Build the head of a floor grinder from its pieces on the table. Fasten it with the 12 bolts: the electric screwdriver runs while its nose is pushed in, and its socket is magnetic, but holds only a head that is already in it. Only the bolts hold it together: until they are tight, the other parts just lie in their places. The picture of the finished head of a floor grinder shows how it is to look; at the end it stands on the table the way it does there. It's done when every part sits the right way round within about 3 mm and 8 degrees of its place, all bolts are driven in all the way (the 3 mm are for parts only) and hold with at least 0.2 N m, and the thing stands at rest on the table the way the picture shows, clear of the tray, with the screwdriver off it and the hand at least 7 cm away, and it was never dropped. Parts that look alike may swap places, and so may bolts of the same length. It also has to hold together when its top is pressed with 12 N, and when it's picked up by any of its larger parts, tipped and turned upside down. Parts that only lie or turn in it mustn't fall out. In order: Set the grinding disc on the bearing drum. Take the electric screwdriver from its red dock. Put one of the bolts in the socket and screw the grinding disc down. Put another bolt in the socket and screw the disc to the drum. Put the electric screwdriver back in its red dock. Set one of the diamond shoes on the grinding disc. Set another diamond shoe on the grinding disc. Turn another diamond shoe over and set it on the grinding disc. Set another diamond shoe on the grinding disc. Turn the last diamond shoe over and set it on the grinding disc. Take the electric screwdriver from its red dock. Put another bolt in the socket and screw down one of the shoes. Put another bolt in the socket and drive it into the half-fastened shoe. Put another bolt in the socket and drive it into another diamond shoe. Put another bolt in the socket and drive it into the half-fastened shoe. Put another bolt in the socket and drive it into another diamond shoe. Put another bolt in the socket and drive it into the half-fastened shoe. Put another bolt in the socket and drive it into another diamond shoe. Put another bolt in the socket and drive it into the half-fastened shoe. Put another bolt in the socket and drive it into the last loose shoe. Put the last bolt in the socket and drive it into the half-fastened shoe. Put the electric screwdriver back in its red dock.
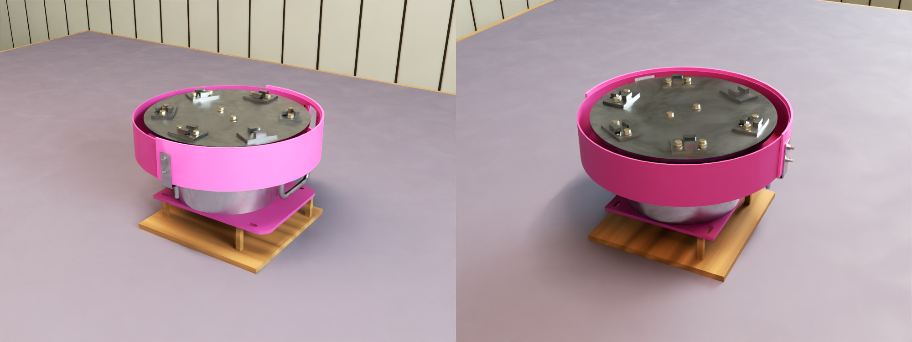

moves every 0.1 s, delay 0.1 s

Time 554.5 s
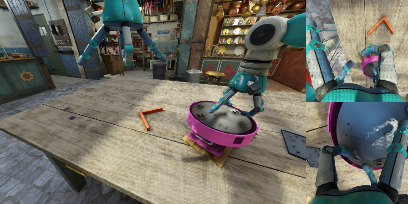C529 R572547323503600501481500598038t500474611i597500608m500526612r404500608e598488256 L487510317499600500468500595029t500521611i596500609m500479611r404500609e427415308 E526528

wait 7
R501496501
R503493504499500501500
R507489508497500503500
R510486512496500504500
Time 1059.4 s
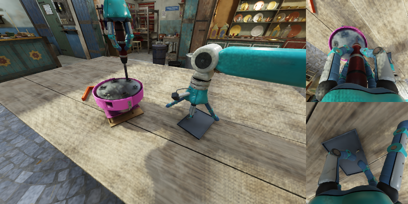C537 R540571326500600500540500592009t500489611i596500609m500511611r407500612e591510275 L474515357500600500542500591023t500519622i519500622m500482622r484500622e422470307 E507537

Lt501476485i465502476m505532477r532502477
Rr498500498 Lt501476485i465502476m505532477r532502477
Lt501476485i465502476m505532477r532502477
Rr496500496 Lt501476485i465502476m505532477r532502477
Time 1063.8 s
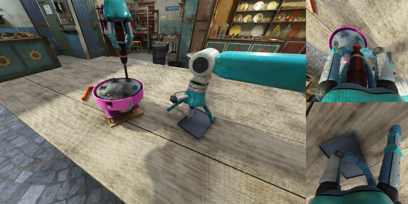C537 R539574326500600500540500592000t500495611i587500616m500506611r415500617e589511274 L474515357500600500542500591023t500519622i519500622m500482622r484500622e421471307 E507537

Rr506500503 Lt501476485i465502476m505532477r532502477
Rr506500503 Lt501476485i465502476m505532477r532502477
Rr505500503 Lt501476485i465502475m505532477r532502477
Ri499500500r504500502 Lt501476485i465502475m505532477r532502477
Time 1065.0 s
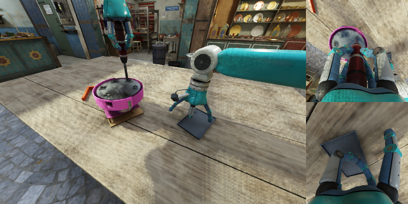C537 R539570325498600501539500592000t500495611i578500621m500506611r425500622e592510275 L474514356500600500542500591023t500519622i519500622m500482622r484500622e422470307 E507537

R498482492500498511500 L500482498499501500500t501475485i465502475m505532477r532502477
R498484488500497514500 L501469497t501475484i464502473m505532477r532502477
R498487486500497516500 L502467491501506497500t501475484i464502474m505532477r532502477
R496488488501497517500 L505470483501514494500t501475484i464502474m505532477r532502477
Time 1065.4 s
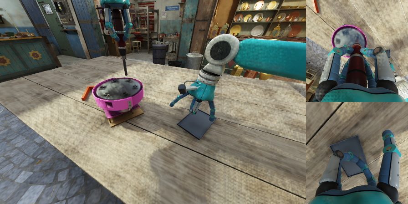C537 R538564322481598500536507593000t500495611i576500622m500506611r425500622e598511271 L474506356501600499544500590023t500519622i519500622m500482622r484500622e422466307 E507537

R496487489501497517500 L508479471502523490500t501475484i464502474m505532477r532502477
R496487488501497517500 L512489459504532486500t501475484i464502474m505532477r532502477
R496487486501497517500 L513495453506537483500t501475484i464502474m505532477r532502477
R496488486502497517500 L513496451509539482500t501475484i464502474m505532477r532502477
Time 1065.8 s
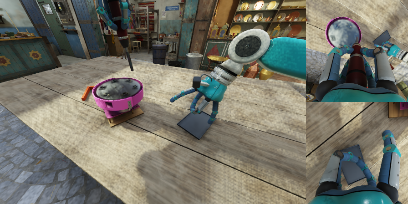C537 R536559317456590500529513595000t500495611i576500622m500506611r425500622e606515264 L479499342518598500574486565023t500519622i519500622m500482622r484500622e412466305 E507537

R496489487502498517500 L515497451512539482500t501475484i464502474m505532477r532502477
R496489486502498517500 L518498450514538482500t501475484i464502474m505532477r532502477
R495488486502497517500 L518500452516535482500t501475484i464502474m505532477r532502477
R495488488502497517500 L514502454517532483500t501475484i464502474m505532477r532502477
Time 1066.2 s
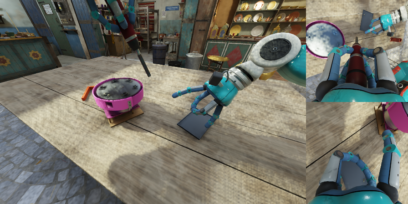C537 R533554311435576501521517596000t500495611i576500622m500506611r425500622e611520255 L487499320544590501589456510023t500518622i519500622m500482622r484500622e400475300 E507537

R495489489502498516500 L510510463515526486500t501475484i464502474m505532477r532502477
R496490489502499516500 L507523474511518490500t501475484i464502474m505532477r532502477
R497493492502499512500 L510531485506509495500t501475484i464502473m505532477r532502477
R498496495501499508500 L517535491502503498500t501475484i464502474m505532477r532502477
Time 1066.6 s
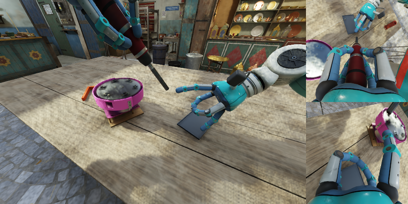C537 R531550307419558501514518597000t500495611i576500622m500506611r425500622e613526246 L491506306560580500577443471023t500518622i519500622m500482622r484500622e393487295 E507537

R499497497 L523530495t501475484i464502474m505532477r532502477
R500498498500500502500 L526520497500500500500t501475484i464502474m505532477r532502477
L524510499t501475484i464502473m505532477r532502477
L519502502t501475484i464502473m505532477r532502477
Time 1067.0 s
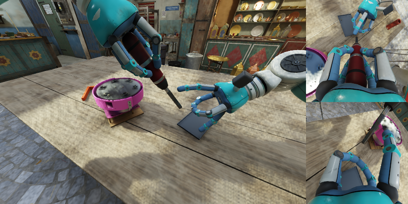C537 R531549306415553501512518598000t500495611i576500622m500506611r425500622e613528243 L502519305560580500576442469023t500518622i519500622m500482622r484500622e399496295 E507537

L514498503t501475484i464502474m505532477r532502477
L509497501t501475484i464502474m505532477r532502477
L505497499t501475484i464502474m505532477r532502477
Lt501475484i464502473m505532477r532502477
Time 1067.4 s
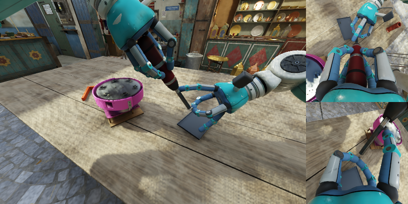C537 R531549306415553501512518598000t500495611i576500622m500506611r425500622e613528243 L507519306560580500576443469023t500518622i519500622m500482622r484500622e406496298 E507537

Lt501475484i464502473m505532477r532502477
Lt501475484i464502473m505532477r532502477
Lt501475484i464502474m505532477r532502477
Lt501475484i464502474m505532477r532502477
Lt501475484i464502473m505532477r532502477
Lt501475484i464502473m505532477r532502477
Lt501475484i464502473m505532477r532502477
Lt501475484i464502474m505532477r532502477
Rm500488491 Lt501475484i464502474m505532477r532502477
Lt501475484i464502473m505532477r532502477
Lt501475484i464502473m505532477r532502477
Lt501475484i464502473m505532477r532502477
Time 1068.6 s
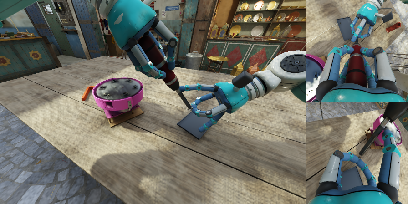C537 R531549306415553501512518598000t500495611i576500622m500506611r425500622e613528243 L507519306560580500576442469023t500518622i519500622m500482622r484500622e406496298 E507537

Lt501475484i464502474m505532477r532502477
L501497499t501475484i464502474m505532477r532502477
L502497499t501475484i464502473m505532477r532502477
L502497499t501475484i464502473m505532477r532502477
R500497499 L502499499t501475484i464502473m505532477r532502477
Lt501475484i464502473m505532477r532502477
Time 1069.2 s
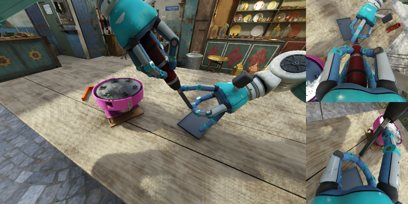C537 R531549306415553501512518598000t500495611i576500622m500506611r425500622e612528243 L508519306560580500576442469023t500518622i519500622m500482622r484500622e407496298 E507537

R500498499 L500499500t501475484i464502473m505532477r532502477
L500498500t501475484i464502473m505532477r532502477
Lt501475484i464502473m505532477r532502477
Rt500507495 L500497500t501475484i464502473m505532477r532502477
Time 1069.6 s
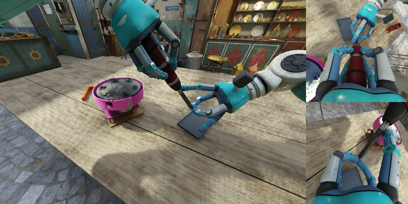C537 R531549306415553501512518598000t500495611i576500622m500506611r425500622e613528243 L509519306560580500576442469023t500518622i519500622m500482622r484500622e407497298 E507537

Lt501475484i464502473m505532477r532503477
Lt501475484i464502473m505532477r532503477
Rm500488490 L500498499t501475484i464502473m505532477r532503477
Lt501475484i464502473m505532477r532503477
Lt501475484i464502473m505532477r532503477
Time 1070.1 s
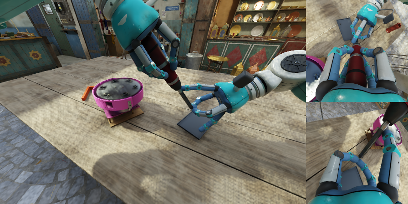C537 R531549306415553501512518598000t500496611i576500622m500506611r425500622e613528243 L509519306560580500576442469023t500518622i519500622m500482622r484500622e407497298 E507537

Lt501475484i464502473m505532477r532503477
Lt501475484i464502473m505532477r532503477
Lt501475484i464502473m505532477r532503477
Lt501475484i464502473m505532477r532503477
Lt501475484i464502473m505532477r532503477
Lt501475484i464502473m505532477r532503477
Lt501475484i464502473m505532477r532503477
L499498498t501475484i464502473m505532477r532503477
L499498497t501475484i464502473m505532477r532503477
L500498498t501475484i464502473m505532477r532503477
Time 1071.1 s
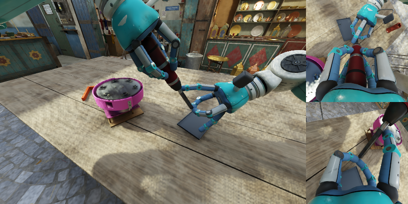C537 R531549306415553501512518598000t500496611i576500622m500506611r425500622e613528243 L509520306560580500576442469023t500518622i519500622m500482622r484500622e407497298 E507537

L501498500t501475484i464502473m505532477r532503477
L501498501t501475484i464502474m505532477r532503477
L501498501t501475484i464502473m505532477r532503477
Lt501475484i464502473m505532477r532503477
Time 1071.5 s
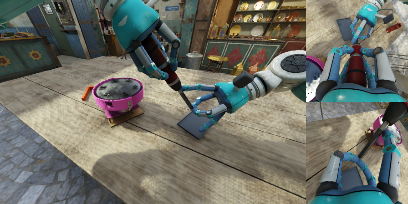C537 R531549306415553501512518598000t500496611i576500622m500506611r425500622e613528243 L509520306560580500576442469023t500518622i519500622m500482622r484500622e407497298 E507537

Lt501475484i464502473m505532477r532503477
Lt501475484i464502473m505532477r532503477
Lt501475484i464502473m505532477r532503477
Lt501475484i464502473m505532477r532503477
Lt501475484i464502473m505532477r532503477
Lt501475484i464502473m505532477r532503477
Lt501475484i464502473m505532477r532503477
Lt501475484i464502473m505532477r532503477
Lt501475484i464502473m505532477r532503477
Lt501475484i464502473m505532477r532503477
Lt501475484i464502473m505532477r532503477
Lt501475484i464502473m505532477r532503477
L500498499498496500500t501475484i464502473m505532477r532503477
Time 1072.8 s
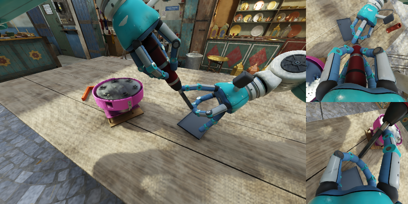C537 R531549306415553501512518598000t500496611i576500622m500506611r425500622e613528243 L509520306560580500576442469023t500518622i519500622m500482622r484500622e408497298 E507537

L500498499494491500500t501475484i464502473m505532477r532503477
L500498499488484500500t501475484i464502473m505532477r532503477
L500498500483477500500t501475484i464502473m505532477r532503477
L501498499480473500500t501475484i464502473m505532477r532503477
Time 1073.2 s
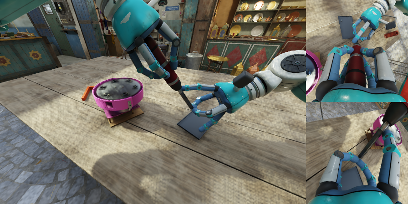C537 R531549306415553501512518598000t500496611i576500622m500506611r425500622e613528243 L509520306560580500580440492023t500518622i519500622m500482622r484500622e408498298 E507537

L501497499479472500500t501475484i464502473m505532477r532503477
L501498499479471499500t501475484i464502473m505532477r532503477
L500498500479472500500t501475484i464503473m505532477r532503477
L500498499480473500500t501475484i464503474m505532478r532503477e505511496
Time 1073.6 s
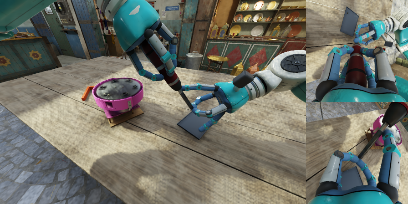C537 R531549306415553501512518598000t500496611i576500622m500506611r425500622e613528243 L509520306561580500571445544023t500518622i519500622m500482622r484500622e409501297 E507537

L501498499482475500500t501475484i464503473m505532477r532503477
Rm500488489 L501498499491487500500t501475484i464503474m505532478r532503477
L500498499502502500500t501475484i464503473m505532477r532503477
L500498499501502500500t501475484i464503474m505532478r532503477
